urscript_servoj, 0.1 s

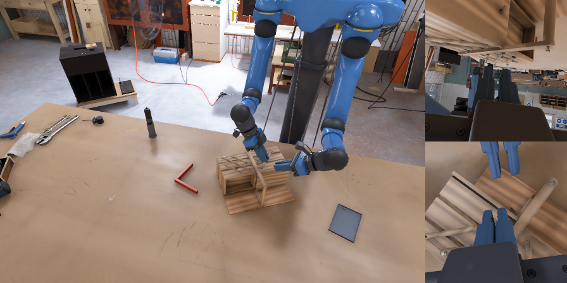R joints -19 41 76 34 -104 -64, 606 91 183, -4 56 -83, 100 9 1, 6. L joints 13 34 80 59 -110 102, 621 160 190, 9 -80 -59, 100 8 5, 10. Torso joints 604. Base. Camera 1336 359 948, -60 -44 -67, -58 81 -1
servoj([-0.3259, 0.7130, 1.3256, 0.5993, -1.8210, -1.1160]) # right
rq_move(238) # right
servoj([0.2354, 0.5849, 1.4039, 1.0217, -1.9173, 1.7889]) # left
rq_move(228) # left
set_torso([0.604])
set_base([0.000, 0.000, 0.0000])

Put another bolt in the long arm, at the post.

servoj([-0.3336, 0.6959, 1.3124, 0.5777, -1.8061, -1.1247]) # right
rq_move(254) # right
servoj([0.2765, 0.5735, 1.4244, 1.0336, -1.9570, 1.7760]) # left
set_base([0.000, 0.000, -0.0001])
